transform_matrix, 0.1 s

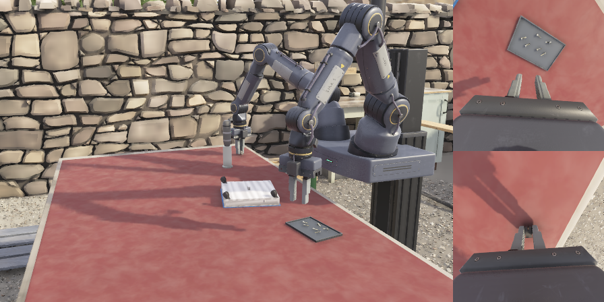R 287 -622 19, 0 0 -100, -94 -34 0, 16. L 431 331 113, 0 0 -100, -55 83 -1, 28. Base. Camera 956 1373 531, -28 -93 -24, -96 29 -2
right matrix: 0.338 -0.941 -0.003 0.287 -0.941 -0.338 0.003 -0.622 -0.004 0.002 -1.000 0.019; gripper: 0.016
left matrix: -0.833 -0.553 0.003 0.431 -0.553 0.833 -0.005 0.331 0.000 -0.005 -1.000 0.113; gripper: 0.028
base: 0.000 0.000 0.000

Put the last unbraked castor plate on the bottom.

right matrix: 0.338 -0.941 -0.003 0.286 -0.941 -0.338 0.004 -0.614 -0.005 0.002 -1.000 0.042; gripper: 0.000
left matrix: -0.833 -0.553 0.003 0.431 -0.553 0.833 -0.005 0.332 0.000 -0.005 -1.000 0.113
